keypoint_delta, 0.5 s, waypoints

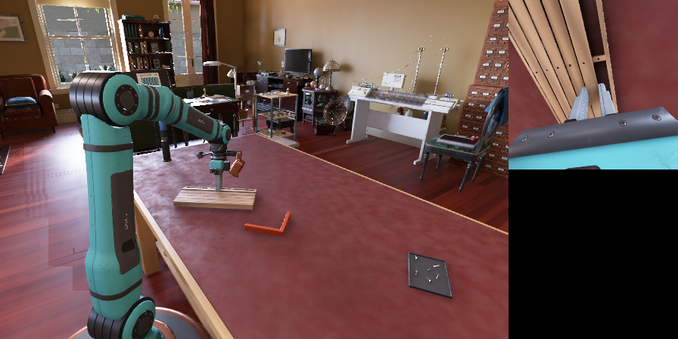R -150 545 1114, -3 98 -19, 11 19 98, 20. Base. Camera 578, 0 38 92, 100 0 0

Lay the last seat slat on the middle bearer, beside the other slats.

R501495501498498484500503514
